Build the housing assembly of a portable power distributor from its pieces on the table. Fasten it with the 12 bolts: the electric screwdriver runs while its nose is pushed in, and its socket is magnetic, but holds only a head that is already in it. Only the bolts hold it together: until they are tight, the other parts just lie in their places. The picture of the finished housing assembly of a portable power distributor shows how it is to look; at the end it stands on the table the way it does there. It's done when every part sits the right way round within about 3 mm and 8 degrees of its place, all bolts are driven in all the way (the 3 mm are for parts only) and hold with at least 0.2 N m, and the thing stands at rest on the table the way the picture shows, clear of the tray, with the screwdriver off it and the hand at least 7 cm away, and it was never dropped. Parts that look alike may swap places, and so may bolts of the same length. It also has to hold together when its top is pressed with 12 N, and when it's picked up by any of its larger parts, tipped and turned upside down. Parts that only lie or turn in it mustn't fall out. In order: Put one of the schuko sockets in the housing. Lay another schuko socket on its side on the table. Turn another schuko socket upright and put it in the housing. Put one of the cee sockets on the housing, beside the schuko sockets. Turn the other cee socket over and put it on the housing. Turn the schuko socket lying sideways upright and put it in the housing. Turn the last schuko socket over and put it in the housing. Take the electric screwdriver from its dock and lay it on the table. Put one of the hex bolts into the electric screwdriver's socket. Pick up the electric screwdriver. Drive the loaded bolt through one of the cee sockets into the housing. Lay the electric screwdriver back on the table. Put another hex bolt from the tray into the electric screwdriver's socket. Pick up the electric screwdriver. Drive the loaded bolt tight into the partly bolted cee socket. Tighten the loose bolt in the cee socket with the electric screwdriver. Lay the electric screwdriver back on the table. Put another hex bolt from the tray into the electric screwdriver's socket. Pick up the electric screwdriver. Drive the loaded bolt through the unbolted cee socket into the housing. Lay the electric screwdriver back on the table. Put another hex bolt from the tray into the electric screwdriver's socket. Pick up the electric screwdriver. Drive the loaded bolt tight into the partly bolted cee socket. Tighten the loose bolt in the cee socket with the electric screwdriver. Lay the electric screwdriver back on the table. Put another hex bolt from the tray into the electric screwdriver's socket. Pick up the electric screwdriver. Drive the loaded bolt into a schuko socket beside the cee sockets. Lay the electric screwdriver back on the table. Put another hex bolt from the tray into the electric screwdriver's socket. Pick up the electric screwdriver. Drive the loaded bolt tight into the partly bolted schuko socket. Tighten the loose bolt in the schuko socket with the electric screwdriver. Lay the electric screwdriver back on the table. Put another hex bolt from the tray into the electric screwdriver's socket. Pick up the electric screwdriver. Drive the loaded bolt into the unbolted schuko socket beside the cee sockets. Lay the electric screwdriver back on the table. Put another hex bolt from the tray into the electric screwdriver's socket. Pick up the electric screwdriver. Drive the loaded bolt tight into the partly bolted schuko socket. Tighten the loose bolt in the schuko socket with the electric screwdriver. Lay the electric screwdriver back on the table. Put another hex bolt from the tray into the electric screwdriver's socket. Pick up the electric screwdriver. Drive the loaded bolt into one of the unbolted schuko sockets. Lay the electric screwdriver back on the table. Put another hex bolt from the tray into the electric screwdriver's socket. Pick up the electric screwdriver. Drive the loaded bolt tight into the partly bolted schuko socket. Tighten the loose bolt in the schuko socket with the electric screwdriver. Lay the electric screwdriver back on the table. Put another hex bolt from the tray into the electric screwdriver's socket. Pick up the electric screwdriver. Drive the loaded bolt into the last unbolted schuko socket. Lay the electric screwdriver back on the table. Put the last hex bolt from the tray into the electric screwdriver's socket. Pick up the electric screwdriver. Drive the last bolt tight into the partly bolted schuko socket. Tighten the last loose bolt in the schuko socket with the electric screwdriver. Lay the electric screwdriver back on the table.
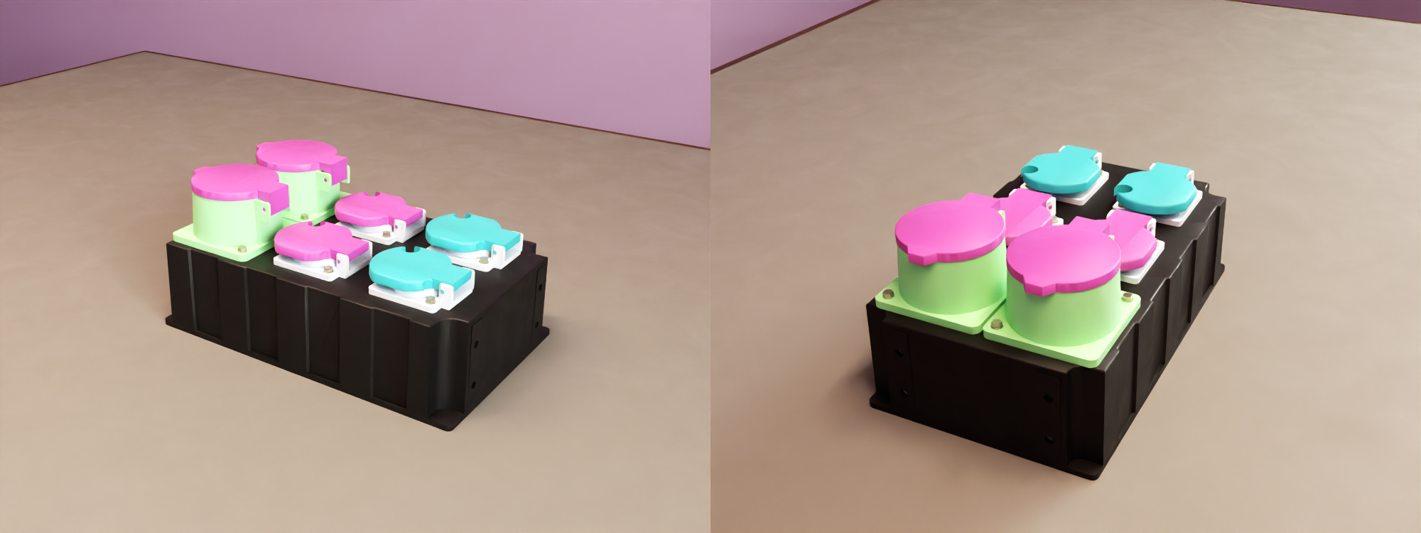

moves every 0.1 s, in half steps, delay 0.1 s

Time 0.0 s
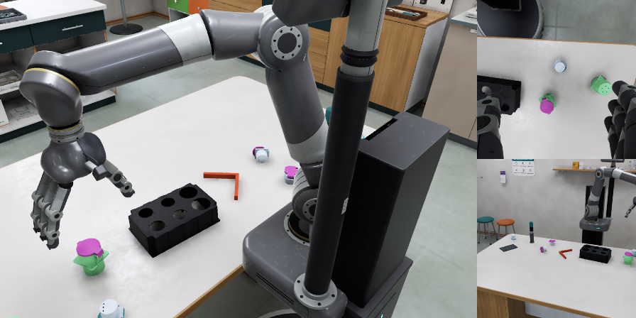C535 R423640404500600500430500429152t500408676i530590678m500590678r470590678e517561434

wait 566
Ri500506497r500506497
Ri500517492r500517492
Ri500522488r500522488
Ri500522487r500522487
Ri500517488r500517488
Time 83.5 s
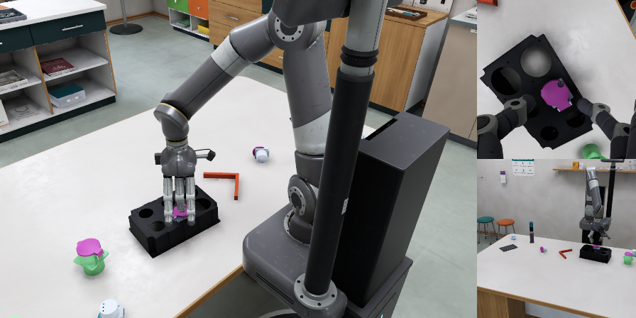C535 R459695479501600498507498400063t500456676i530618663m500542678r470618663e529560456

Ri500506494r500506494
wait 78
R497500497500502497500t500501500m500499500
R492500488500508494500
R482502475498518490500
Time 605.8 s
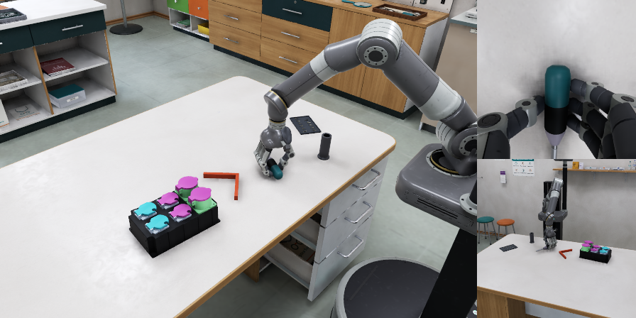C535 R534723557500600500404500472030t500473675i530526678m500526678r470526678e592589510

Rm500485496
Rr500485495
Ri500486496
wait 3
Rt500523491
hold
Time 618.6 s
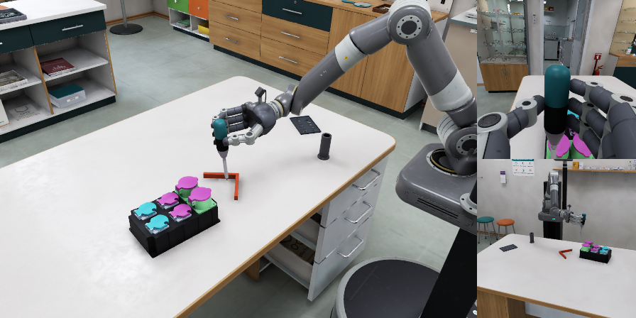C535 R488654495417507444444500583030t500472675i530525678m500525678r470525678e607575512

R486516476491514514500
R493516489
R497510497499502502500
hold
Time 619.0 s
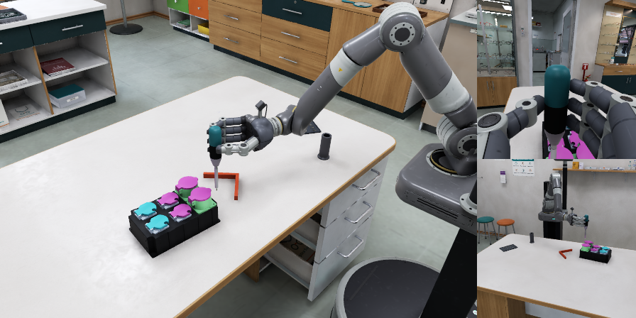C535 R485657493414500450450500586030t500472675i530525678m500525678r470525678e603578511

hold
hold
hold
hold
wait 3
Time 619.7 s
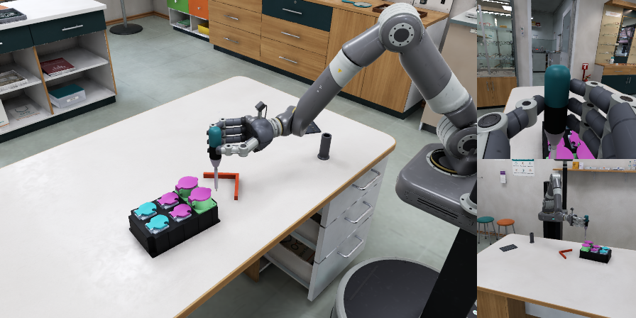C535 R485657492414500450450500586030t500472675i530525678m500525678r470525678e603578511

hold
hold
hold
hold
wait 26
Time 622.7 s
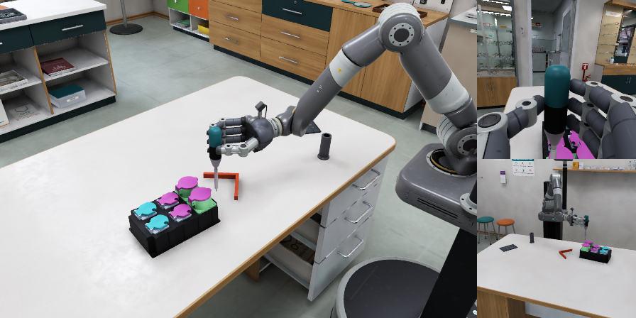C535 R485657492414500450450500586030t500472675i530525678m500525678r470525678e603578511

hold
hold
hold
hold
hold
Rr500486496
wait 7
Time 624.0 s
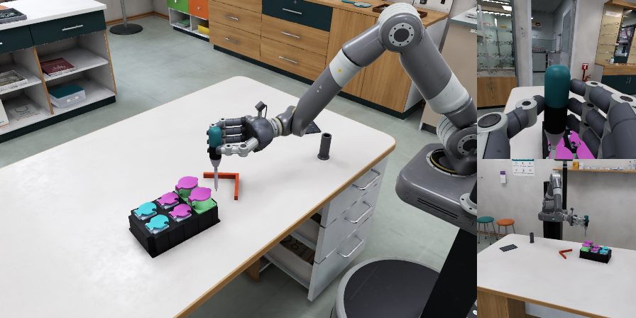C535 R485657492414500450450500586030t500472675i530525678m500525678r470525678e603578511

hold
hold
hold
hold
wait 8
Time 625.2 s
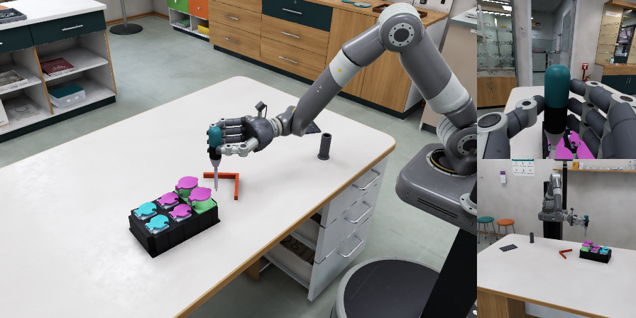C535 R485657492414500450450500586030t500472675i530525678m500525678r470525678e603578511

hold
hold
hold
hold
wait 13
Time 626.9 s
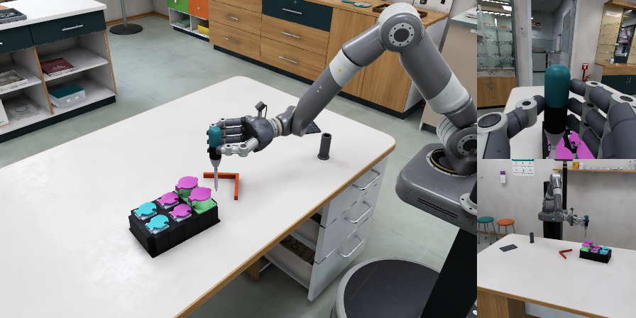C535 R485657492414500450450500586030t500472675i530525678m500525678r470525678e603578511

hold
hold
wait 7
R500498497
R495498493
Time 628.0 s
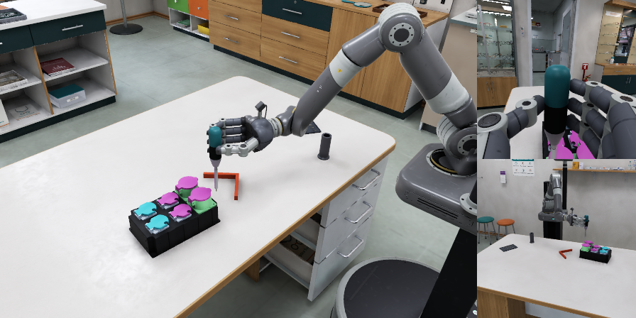C535 R485657492414500450450500586030t500472675i530525678m500525678r470525678e603578511

R491502492
R491508492
R495520493
R498532493
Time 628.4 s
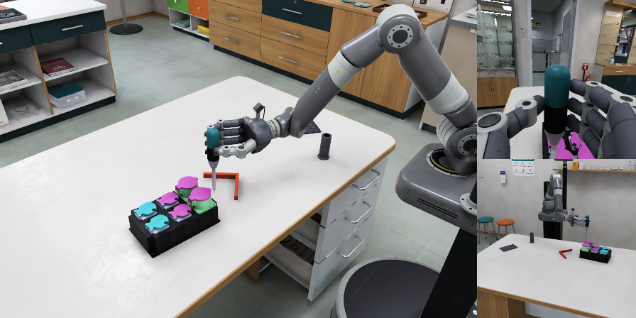C535 R484658491414500450450500586030t500472675i530525678m500525678r470525678e601580510

R500534497
R503530500
R504522501
R503514500
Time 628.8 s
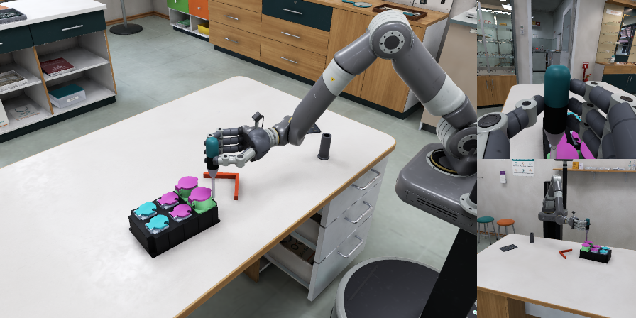C535 R483665490414500450450500586030t500472675i530525678m500525678r470525678e597584511

R498506499
R496502499
R500500497
R505500497
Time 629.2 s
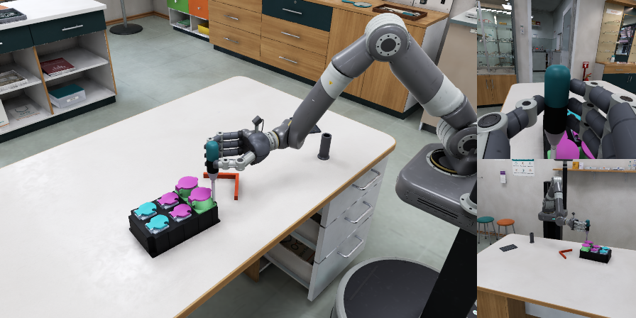C535 R483668490414500450450500586030t500472675i530525678m500525678r470525678e595585511

R504498501
R502498507
R498498506
R494498500
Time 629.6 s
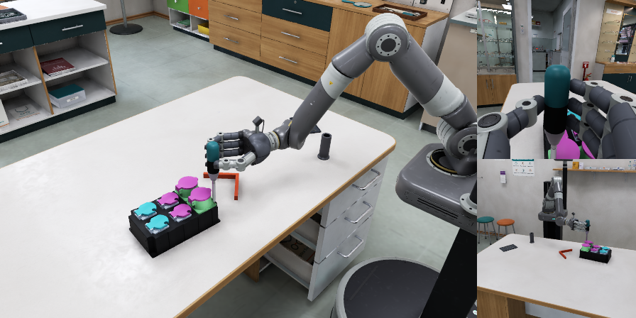C535 R484668490414500450450500586030t500472675i530525678m500525678r470525678e595585511

R497498497
R503500497
R507498501
R506498505
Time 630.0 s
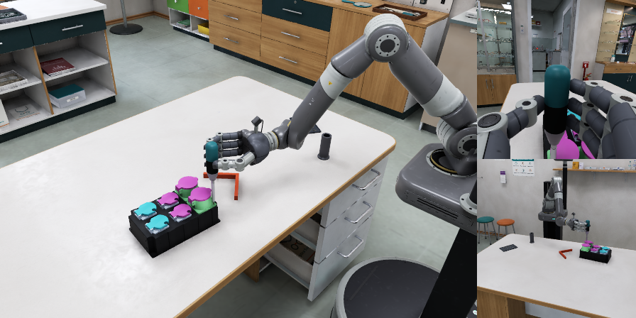C535 R483668490414500450450500586030t500472675i530525678m500525678r470525678e595585511

R500500506
R496500502
R497500497
R502498494
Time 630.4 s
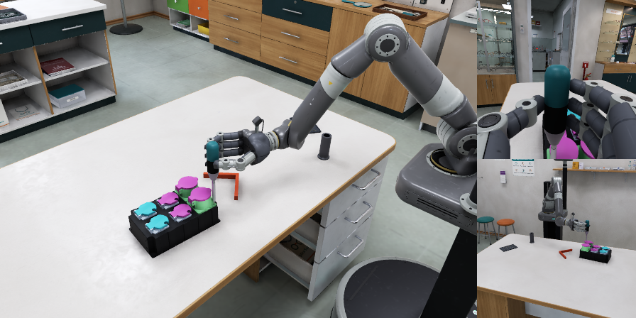C535 R483668491414500450450500586030t500472675i530525678m500525678r470525678e595585511

R504498498
R503500505
R499500507
R496500502
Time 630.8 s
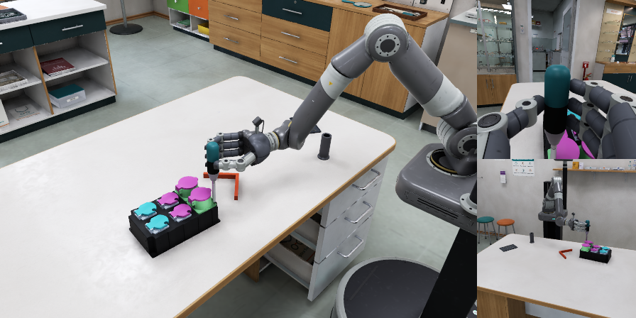C535 R484669490414500450450500586030t500472675i530525678m500525678r470525678e595585511

R497500497
R502502494
R504502498
R505502504
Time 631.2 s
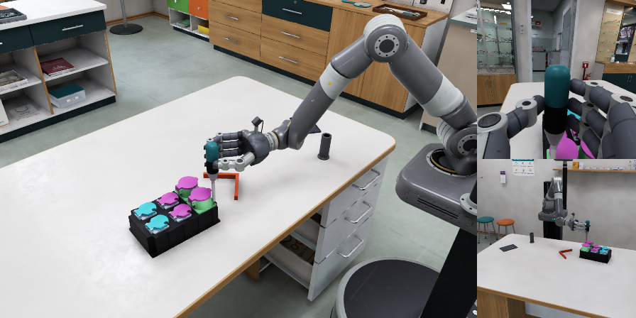C535 R483669490414500450450500586030t500472675i530525678m500525678r470525678e595586511

R502502504
R497502500
R497502497
hold
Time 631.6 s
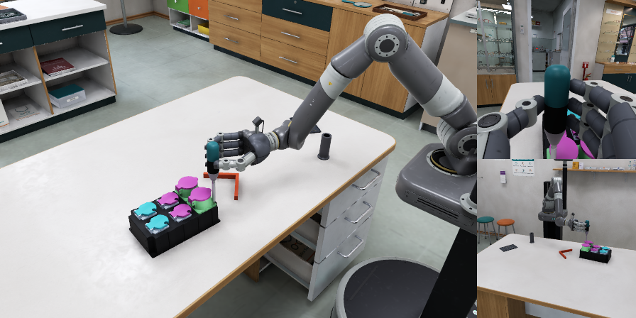C535 R483669491414500450450500586030t500472675i530525678m500525678r470525678e595586511

hold
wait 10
R500498500
R500494500
R500490500
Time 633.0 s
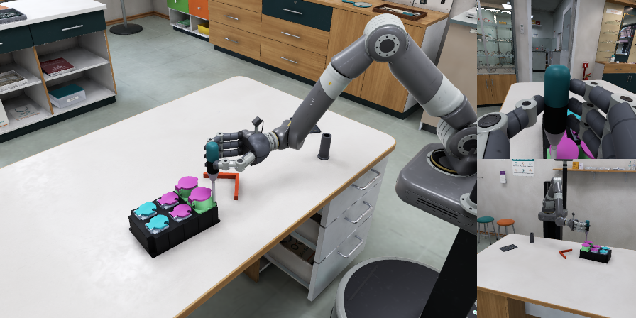C535 R483669490414500450450500586030t500472675i530525678m500525678r470525678e595585511

R500486500
hold
hold
hold
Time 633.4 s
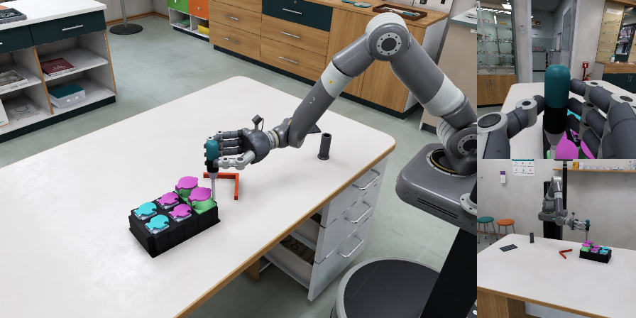C535 R483667490414500450450500586030t500472675i530525678m500525678r470525678e596585511

hold
hold
hold
hold
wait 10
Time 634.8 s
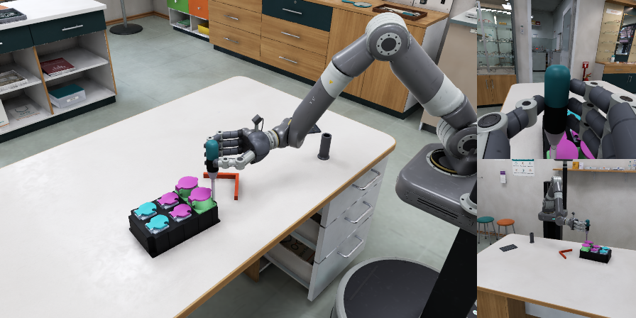C535 R483667490414500450450500586030t500472675i530525678m500525678r470525678e596585511

hold
hold
hold
hold
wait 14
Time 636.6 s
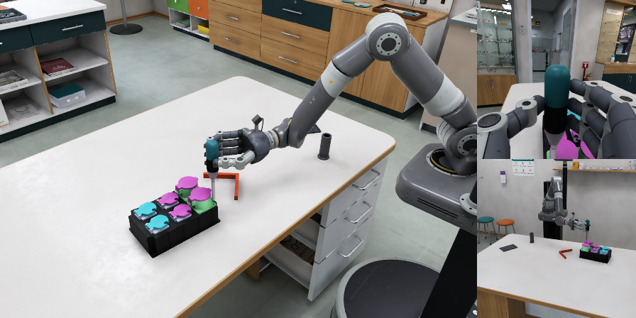C535 R483667490414500450450500586030t500472675i530525678m500525678r470525678e596585511

hold
hold
hold
hold
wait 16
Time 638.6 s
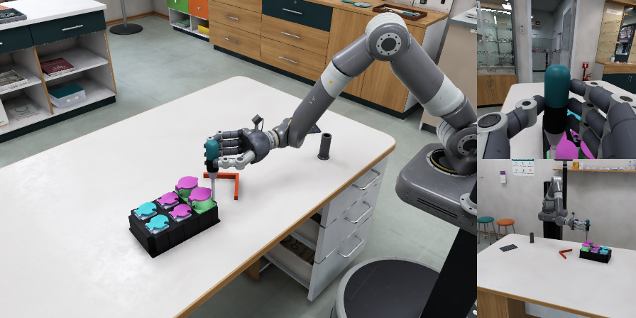C535 R483667490414500450450500586030t500472675i530525678m500525678r470525678e596585511

hold
hold
hold
hold
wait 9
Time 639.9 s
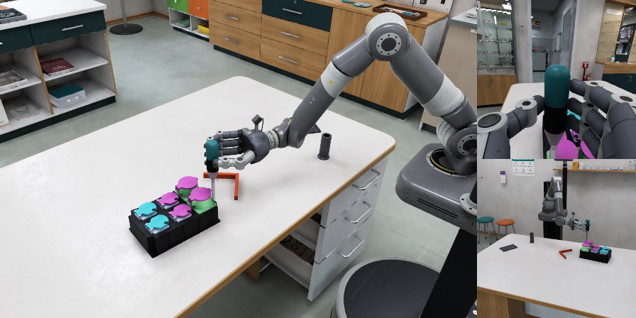C535 R483667490414500450450500586030t500472675i530525678m500525678r470525678e596585511

hold
hold
hold
hold
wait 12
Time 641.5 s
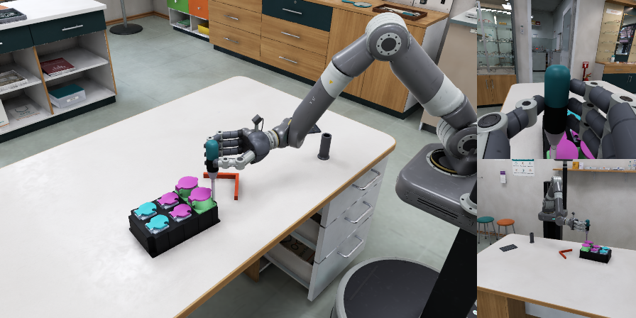C535 R483667490414500450450500586030t500472675i530525678m500525678r470525678e596585511

hold
hold
hold
hold
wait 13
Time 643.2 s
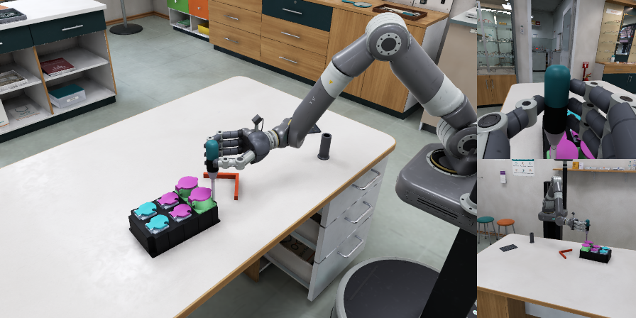C535 R483667490414500450450500586030t500472675i530525678m500525678r470525678e596585511

hold
hold
hold
hold
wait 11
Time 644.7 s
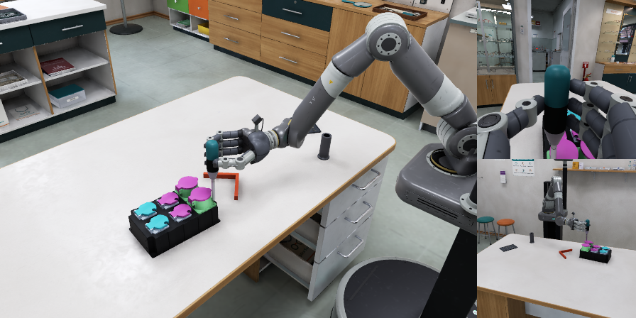C535 R483667490414500450450500586030t500472675i530525678m500525678r470525678e596585511

hold
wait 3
R500500500
R500502500
R503502500
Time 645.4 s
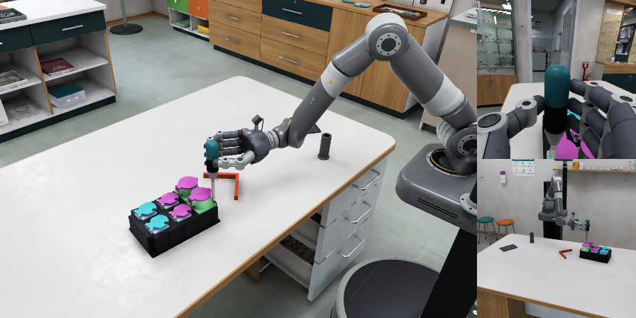C535 R483667490414500450450500586030t500472675i530525678m500525678r470525678e596585511

R503500500
R500500497
R498502496
R503502500
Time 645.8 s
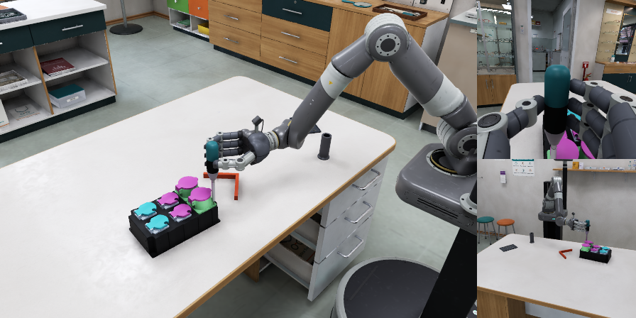C535 R483668490414500450450500586030t500472675i530525678m500525678r470525678e595585511

R507500504
R503498505
R496498505
R496500499
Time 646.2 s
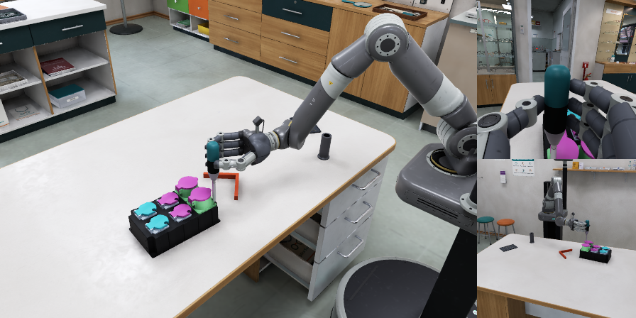C535 R484668491414500450450500586030t500472675i530525678m500525678r470525678e595585511

R500500494
R505498497
R506498502
R502498507
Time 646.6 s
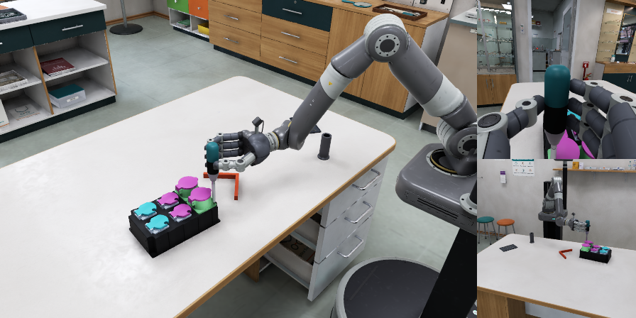C535 R484669490414500450450500586030t500472675i530525678m500525678r470525678e595585511

R496500505
R496500499
R497500495
R501500496
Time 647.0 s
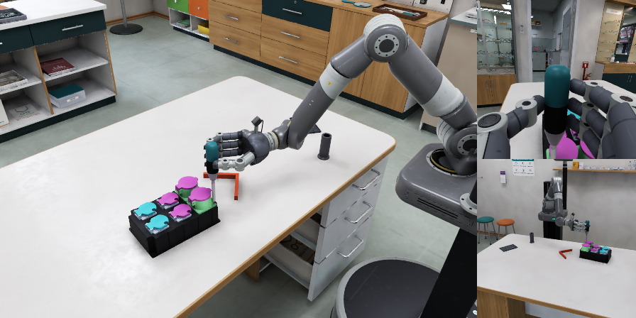C535 R483669491414500450450500586030t500472675i530525678m500525678r470525678e595586511

R506500500
R505500504
R498500506
R496500502
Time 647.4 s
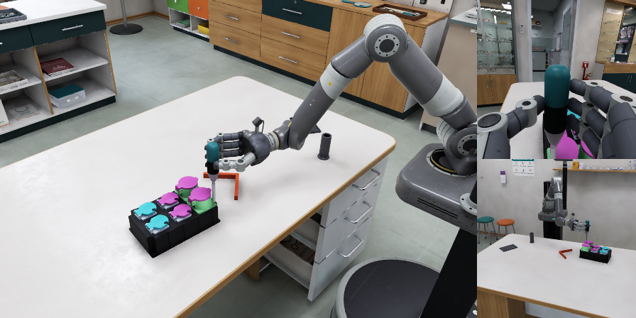C535 R483669491414500450450500586030t500472675i530525678m500525678r470525678e595586512

R500500497
Rt500524491
hold
hold
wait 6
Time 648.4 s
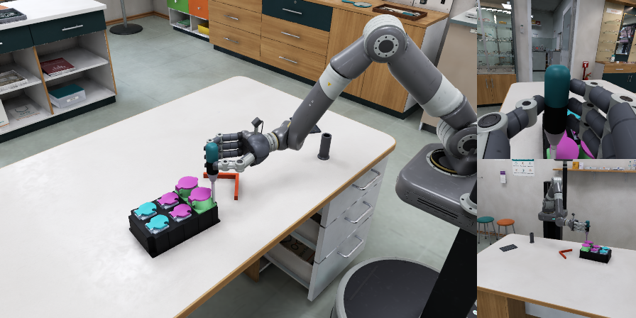C535 R483669490414500450450500586030t500472675i530525678m500525678r470525678e595586511

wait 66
R501500498
R503502497
R502502494
R502500494
R503500500
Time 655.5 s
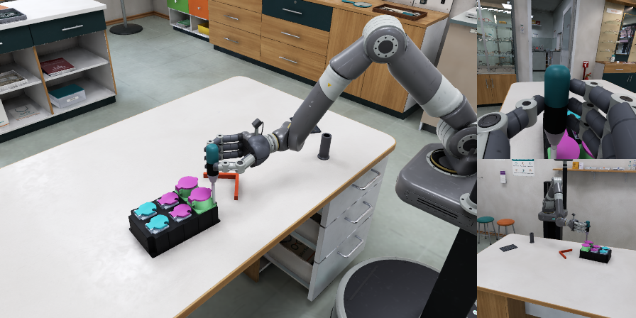C535 R483670489414500450450500586030t500472675i530525678m500525678r470525678e594586511

R503500505
R499498507
R493496505
R496496499
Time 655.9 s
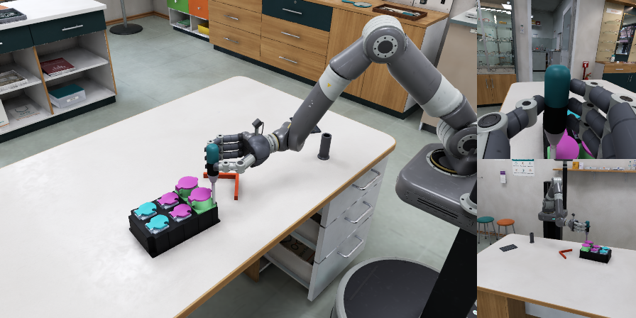C535 R483670490414500450450500586030t500472675i530525678m500525678r470525678e594586511

R502498494
R507498495
R506498502
R500500506
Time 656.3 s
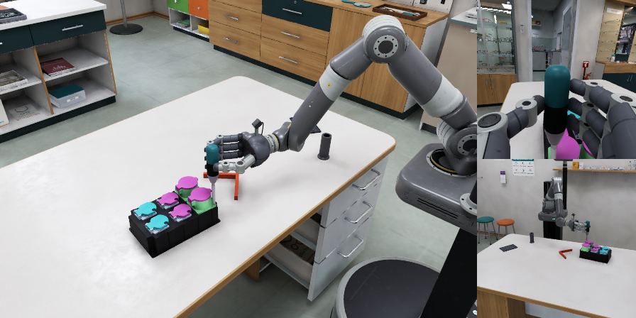C535 R484670490414500450450500586030t500472675i530525678m500525678r470525678e594586511

R495500503
R497500497
R504498493
R507500495
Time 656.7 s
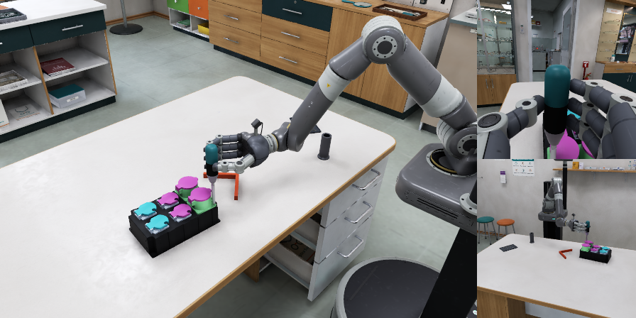C535 R483670490414500450450500586030t500472675i530525678m500525678r470525678e594587511

R505500504
R499500507
R493500505
R496500499
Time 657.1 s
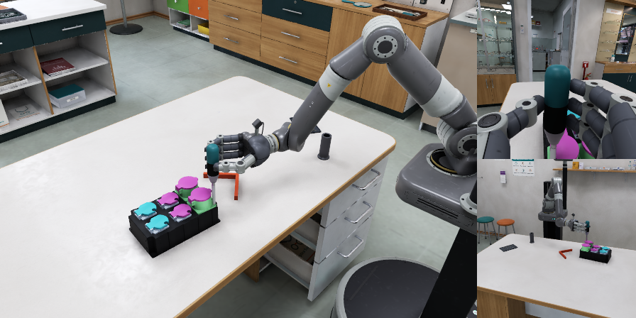C535 R483670490414500450450500586030t500472675i530525678m500525678r470525678e594587512

R501502493
R504502495i500486495
R503502503
hold
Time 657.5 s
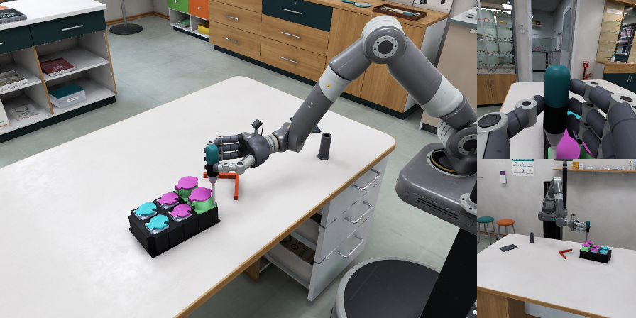C535 R483670489414500450450500586030t500472675i530525678m500525678r470525678e594587511

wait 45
Rr500486495
hold
hold
Ri500487496
hold
hold
hold
hold
hold
hold
hold
hold
hold
hold
hold
hold
hold
hold
hold
hold
hold
hold
hold
hold
hold
hold
hold
hold
hold
hold
hold
hold
hold
hold
R502500501
R502496501
R500494503
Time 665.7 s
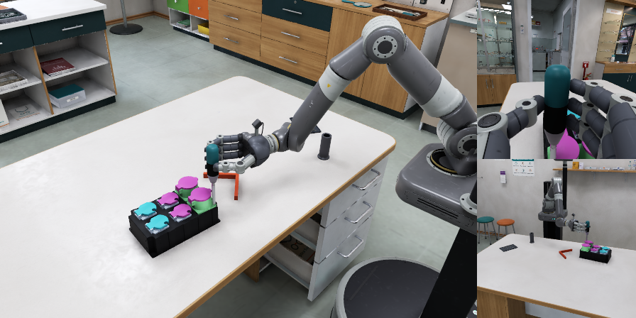C535 R483670490414500450450500586030t500472675i530525678m500525678r470525678e594587512

R500490500
R500488500
hold
hold
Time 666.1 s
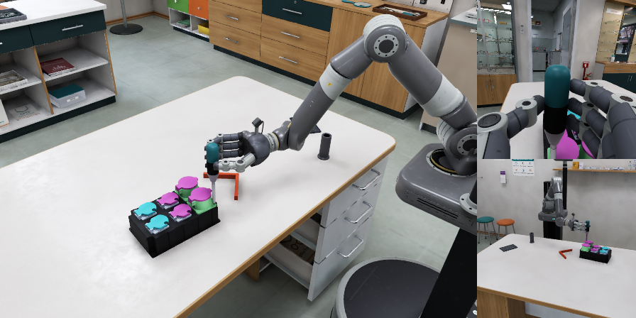C535 R483669490414500450450500586030t500472675i530525678m500525678r470525678e595586511

hold
hold
Rm500486496
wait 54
Rm500486495
hold
hold
hold
hold
hold
R502500501
R500502503
R502504501
R504502498
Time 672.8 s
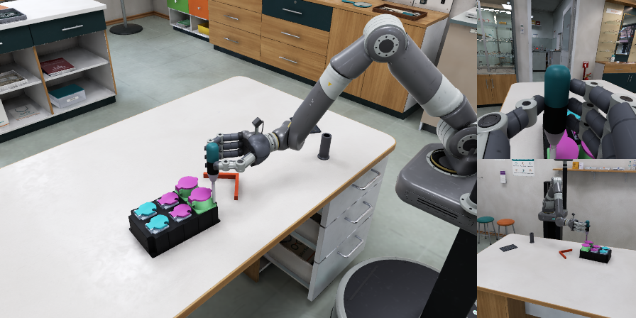C535 R483669490414500450450500586030t500472675i530525678m500525678r470525678e594586512

R503502500
R499500504
R495500503
R496498499
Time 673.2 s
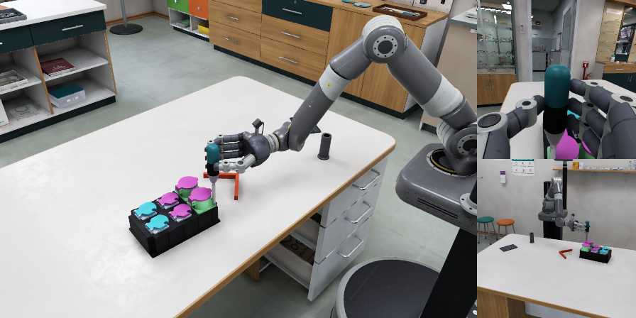C535 R483670491414500450450500586030t500472675i530525678m500525678r470525678e594587512

R501498496
R507496498
R505496504
R499498507
